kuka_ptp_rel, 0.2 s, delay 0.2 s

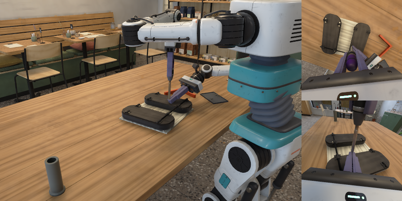R joints 36 16 -63 79 94 -42 113, 428 151 59, 0 90 -43, 100 0 0, 1. L joints 84 41 -81 109 87 -97 -65, 428 165 207, 0 1 -100, 73 -68 0, 32. Torso joints 390. Base. Camera -483 880 565, 76 -51 -40, -55 -83 0

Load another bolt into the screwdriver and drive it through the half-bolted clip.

R: PTP_REL {A1 -0.01, A2 0.03, A3 -0.04, A4 0.09, A5 -0.15, A6 0.10, A7 0.21}
R: GRIP(8.0)
L: GRIP(0.0)
